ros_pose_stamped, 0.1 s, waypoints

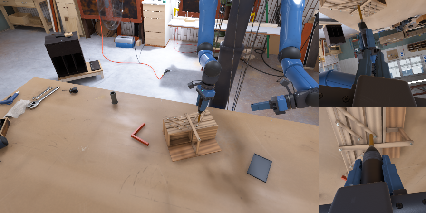R 583 -146 265, 8 -11 -99, 81 58 0, 33. L 634 90 358, -4 -88 -47, 88 -25 40, 10. Base. Camera 1379 -141 948, -72 -21 -67, -27 96 -1
right_pose: {position: {x: 0.5830, y: -0.1465, z: 0.2652}, orientation: {x: 0.455, y: 0.888, z: -0.029, w: 0.060}}
right_gripper: {position: 0.0332}
left_pose: {position: {x: 0.6340, y: 0.0904, z: 0.3576}, orientation: {x: 0.740, y: 0.433, z: -0.279, w: 0.433}}
left_gripper: {position: 0.0098}
base: {forward: 0.0000, left: 0.0000, turn_left: 0.000}

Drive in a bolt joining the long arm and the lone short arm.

right_pose: {position: {x: 0.5188, y: -0.1273, z: 0.2738}, orientation: {x: 0.460, y: 0.885, z: -0.027, w: 0.063}}
right_gripper: {position: 0.0000}
left_pose: {position: {x: 0.6327, y: 0.0909, z: 0.3586}, orientation: {x: 0.742, y: 0.432, z: -0.275, w: 0.433}}
left_gripper: {position: 0.0099}
